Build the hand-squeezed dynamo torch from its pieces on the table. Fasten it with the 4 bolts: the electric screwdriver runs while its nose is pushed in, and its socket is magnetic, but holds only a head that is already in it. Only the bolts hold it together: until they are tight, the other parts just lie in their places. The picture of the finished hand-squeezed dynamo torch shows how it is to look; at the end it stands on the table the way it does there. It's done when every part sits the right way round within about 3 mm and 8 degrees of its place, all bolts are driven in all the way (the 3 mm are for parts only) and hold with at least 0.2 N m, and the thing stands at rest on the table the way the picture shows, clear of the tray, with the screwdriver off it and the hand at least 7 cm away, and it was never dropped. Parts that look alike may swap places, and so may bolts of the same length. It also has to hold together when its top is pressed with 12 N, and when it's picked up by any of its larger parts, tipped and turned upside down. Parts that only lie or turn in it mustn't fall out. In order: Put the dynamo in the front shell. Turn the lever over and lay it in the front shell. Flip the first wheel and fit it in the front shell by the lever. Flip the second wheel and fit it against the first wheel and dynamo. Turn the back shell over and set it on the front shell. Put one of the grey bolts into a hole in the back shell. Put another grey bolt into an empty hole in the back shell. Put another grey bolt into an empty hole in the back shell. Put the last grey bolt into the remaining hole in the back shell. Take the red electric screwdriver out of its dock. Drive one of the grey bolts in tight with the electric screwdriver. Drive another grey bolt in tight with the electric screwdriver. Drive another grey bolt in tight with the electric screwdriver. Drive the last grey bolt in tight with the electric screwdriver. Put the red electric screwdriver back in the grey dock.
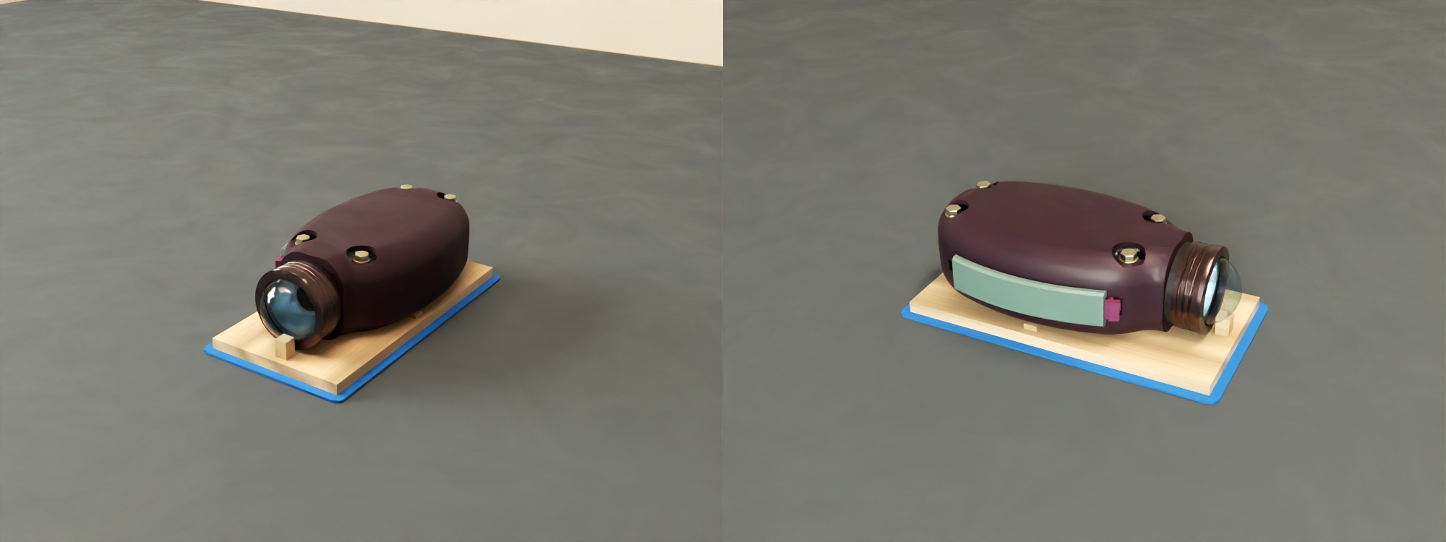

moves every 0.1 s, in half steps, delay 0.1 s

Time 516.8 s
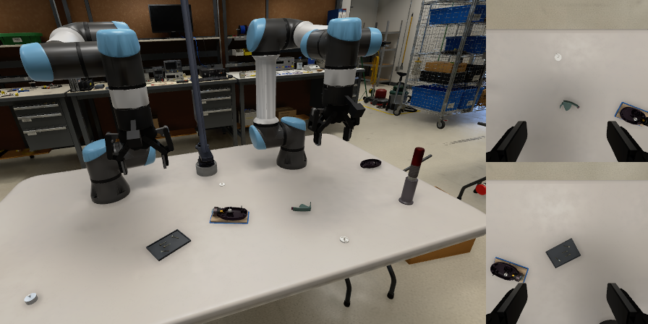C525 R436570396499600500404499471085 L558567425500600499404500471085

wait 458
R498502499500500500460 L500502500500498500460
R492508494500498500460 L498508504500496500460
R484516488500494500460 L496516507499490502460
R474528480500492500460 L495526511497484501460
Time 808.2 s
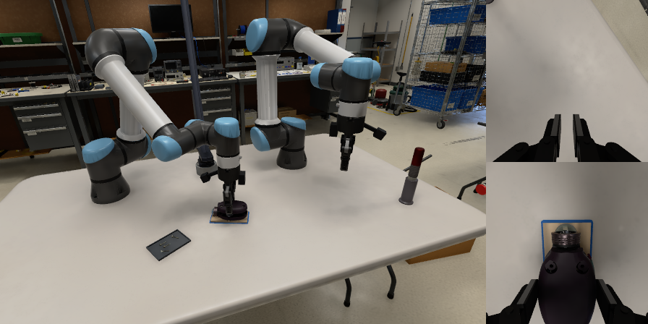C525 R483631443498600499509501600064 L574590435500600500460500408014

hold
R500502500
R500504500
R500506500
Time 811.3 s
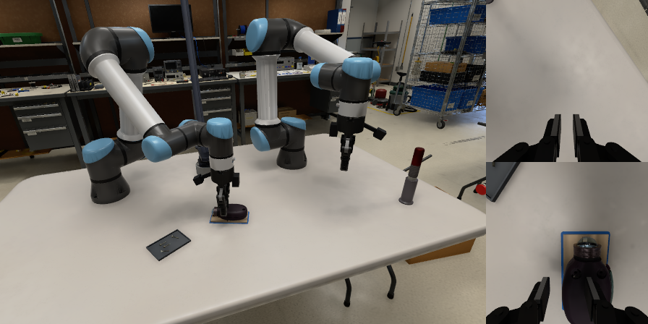C525 R478629437499600499508501600041 L574590435500600500460500408014

R499514502
R500516500
R498518499
R498514499
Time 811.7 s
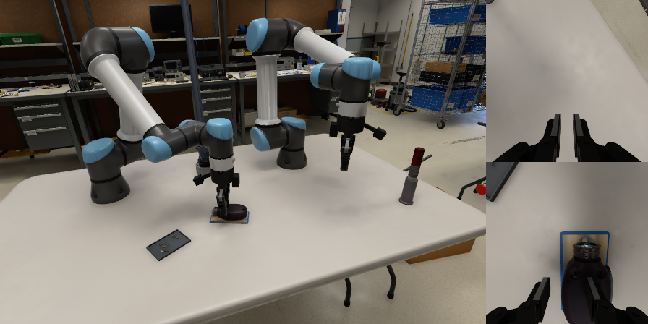C525 R478630438499600500508500600042 L574590435500600500460500408014

R497512501
hold
hold
hold
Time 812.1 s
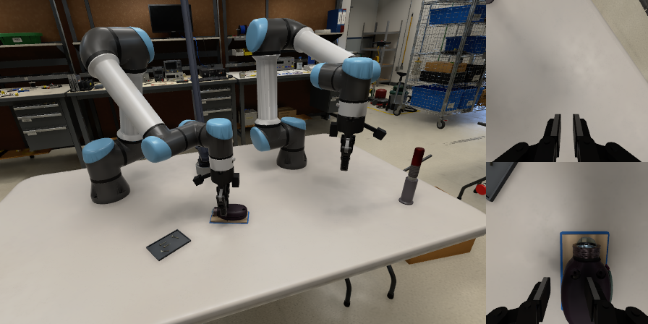C525 R478630438499600500508500600041 L574590435500600500460500408014

hold
hold
hold
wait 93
R498510499
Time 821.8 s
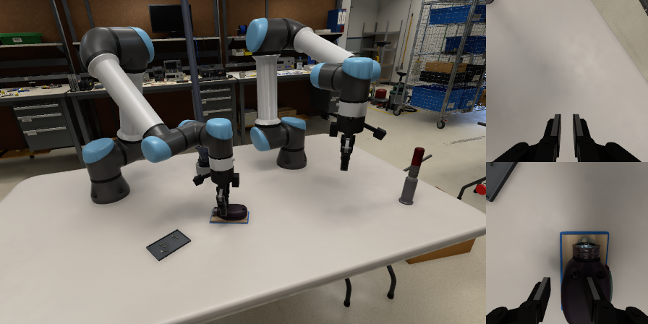C525 R478630438499600500508501600041 L574590435500600500460500408014

R498504499
R496492498499500502500
R494478499
R491466496503496499470
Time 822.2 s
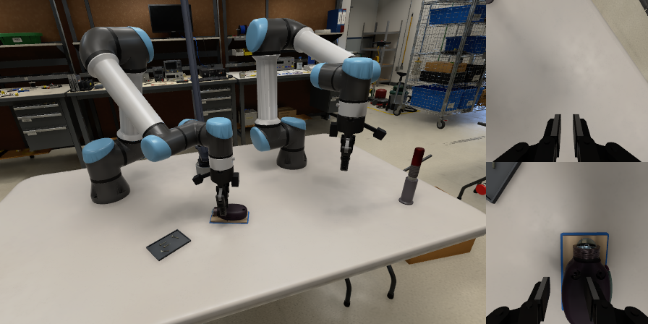C525 R477627437498600499508501600040 L574590435500600500460500408014

R485462490509490500500
R477464484514484498500
R466470479518478495500
R458476472521476493500
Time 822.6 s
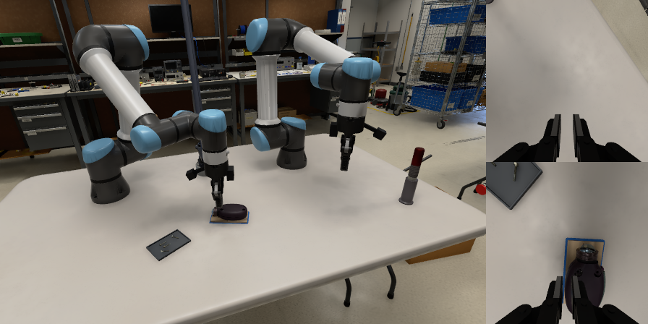C525 R472620434500600509497491600010 L574590435500600500460500408014

R454484471521476490500
R451492469520476483500
R449498468520476478500
R450500466518476478500
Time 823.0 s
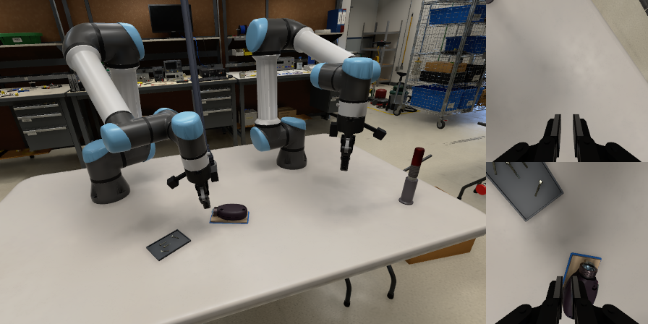C525 R463618429507597522480480596010 L574590435500600500460500408014

R448498465517478475500
R448498465515480474500
R447498463515478474500
R450500466517478475500
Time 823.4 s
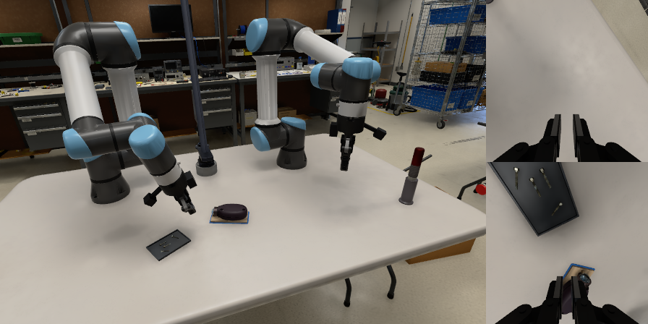C525 R451617420523590537457475587010 L574590435500600500460500408014

R452500467517478475500
R453504468513480473500
R454510466510482471500
R459518471506486470500
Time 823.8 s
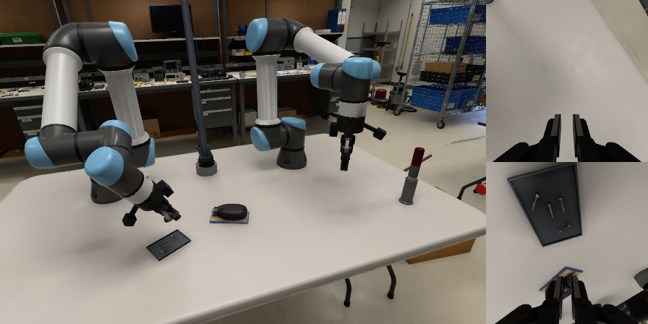C525 R440618413534580550440478577010 L574590435500600500460500408014

R462526472503490468500
R468534475501492467500
R473538478499494470500
R478538485498496477500
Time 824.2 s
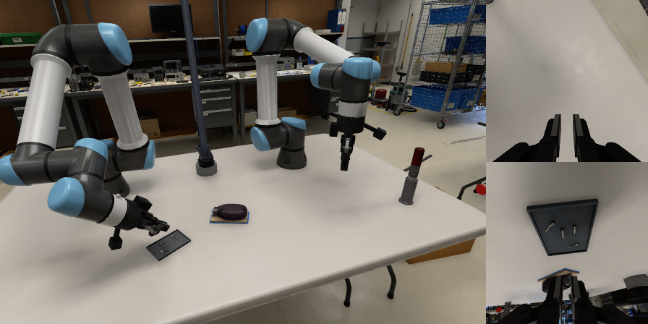C525 R434624408548570553432491573010 L574590435500600500460500408014

R483536489498498481500
R491528491499498488500
R497520496
R501512498
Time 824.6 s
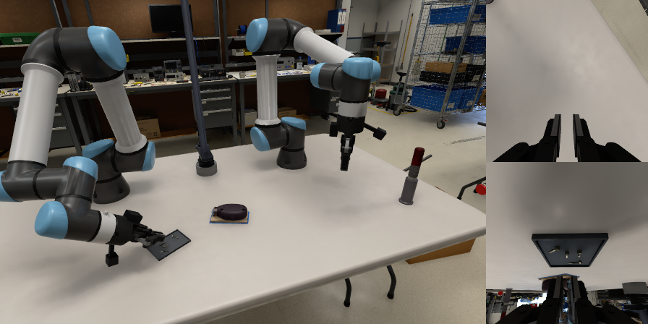C525 R431631406555564554430500571010 L574590435500600500460500408014

R500506500
hold
hold
hold
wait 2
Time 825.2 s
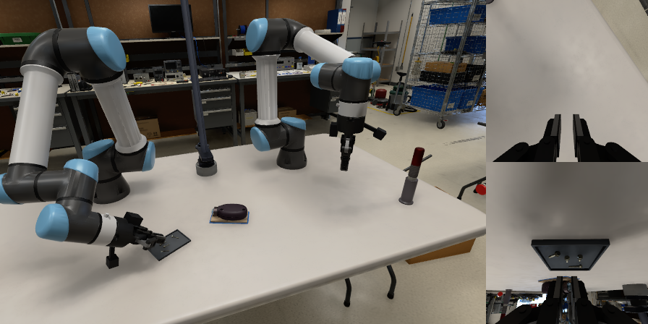C525 R431632406554565553430500572010 L574590435500600500460500408014

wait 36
R500502500
R502506501
R504512502
R504518504
R504522504501500498500
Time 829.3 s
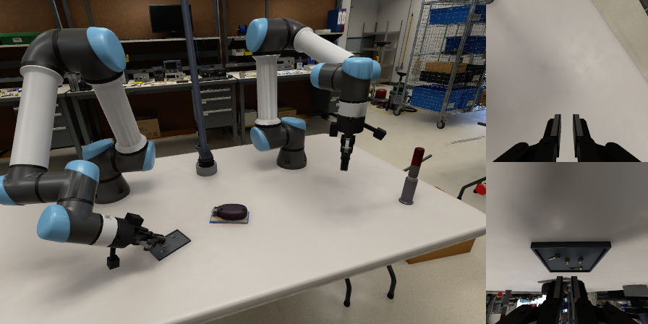C525 R431634406554565553430500572010 L574590435500600500460500408014

R504520504
R503516504
R502512501
R500508500
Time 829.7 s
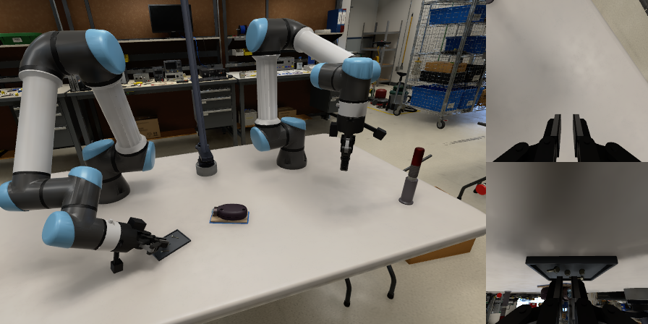C525 R432638407555564554430500571010 L574590435500600500460500408014

hold
R500502500500498500490
R500502500
hold
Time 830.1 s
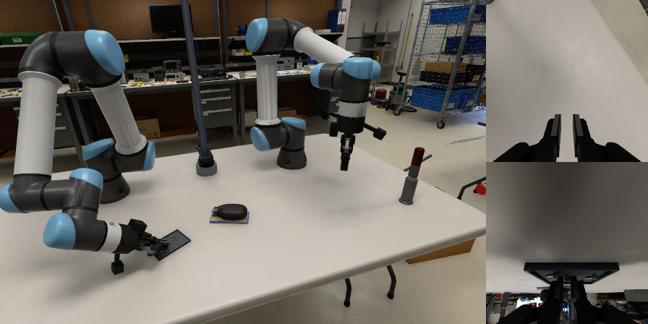C525 R432638407554564554429500571006 L574590435500600500460500408014

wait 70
R500500500
R500494500
R502486501499500502500
R505478503499500506500
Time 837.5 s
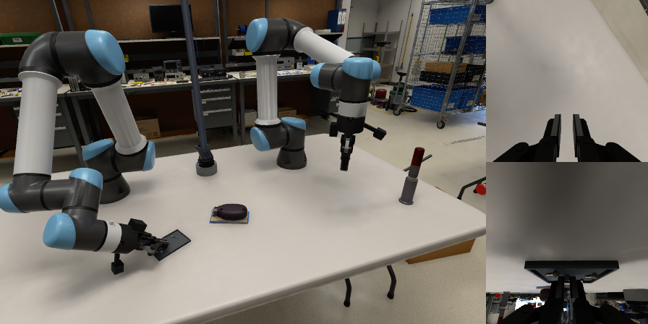C525 R432637407554564554429500571006 L574590435500600500460500408014

R508470506501496512500
R513458509502494519500
R516452512504492524500
R522452515505492529500
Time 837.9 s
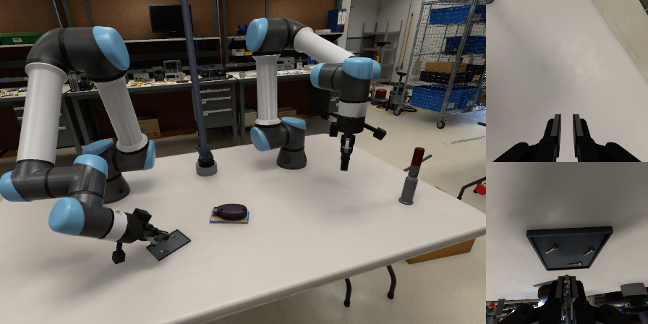C525 R435628409543570556428490568006 L574590435500600500460500408014

R525454517506492532500
R530458520502492532500
R534466521497492532500
R539476524491494531500
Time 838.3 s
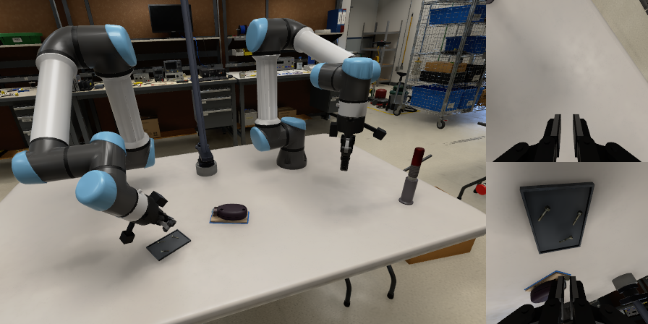C525 R441620413522578559429471564006 L574590435501600500460500408014

R545484527488498530500
R550492529482500527500
R554496531477500524500
R556500532474500525500
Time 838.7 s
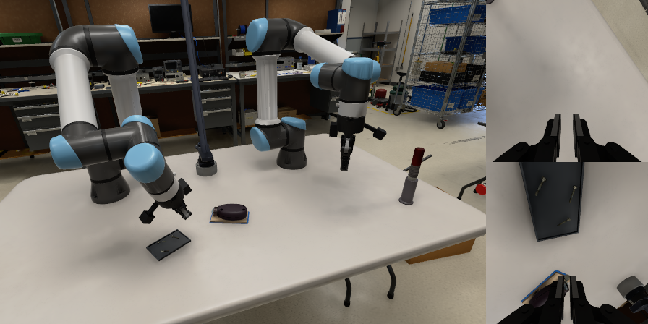C525 R452617419503587549435465568006 L574590435501600500460500408014

R556502532474500525500
R555502534474500525500
R553500533474502525500
R555500534474502525500
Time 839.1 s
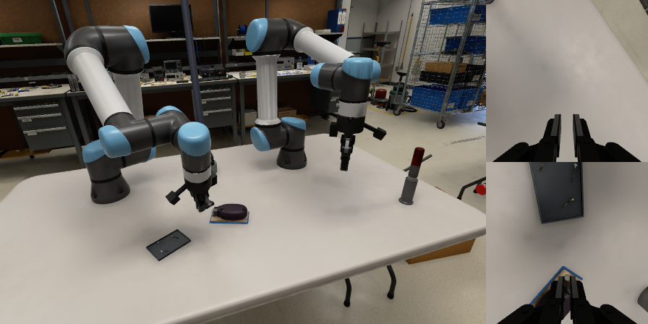C525 R462618425488593533441466573006 L574590435501600500460500408014

R555502534475500523500
R554500536474500525500
R553500533474500525500
R556500532474500525500
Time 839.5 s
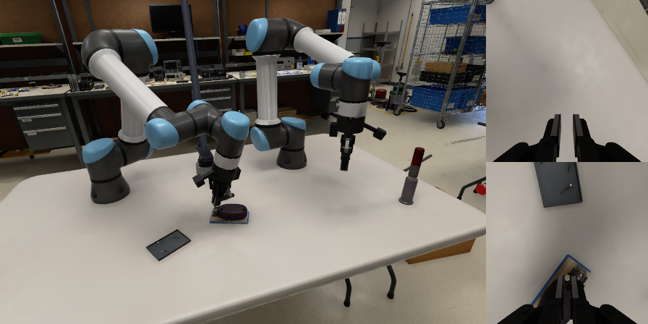C525 R475618434468594513448471581006 L574590435501600500460500408014

R556502532475500523500
R553502533475500523500
R553504533472500520500
R551508532471500513500
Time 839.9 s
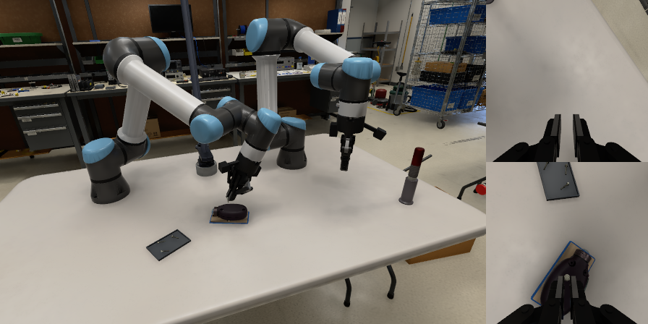C525 R487618441452588495453479586006 L574590435501600500460500408014

R548512528471500508500
R544518524473500505500
R534522517478498500500
R522522511483498498500
